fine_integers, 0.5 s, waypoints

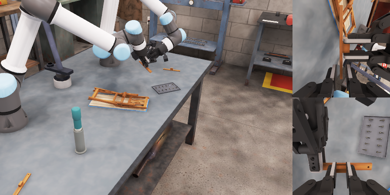R 441 212 162, -1 51 -86, 86 -43 -26, 17. L 413 260 156, -50 -75 -44, 0 -51 86, 16. Camera 1077 -1069 772, -38 78 -51, 89 45 3
44071,21179,16180,-23012,-13251,-3538,1661,41318,25960,15637,20425,-3122,-5526,1625

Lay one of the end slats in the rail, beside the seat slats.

44085,21167,16216,-23011,-13251,-3540,0,42106,27016,16170,20416,-3137,-5533,1600
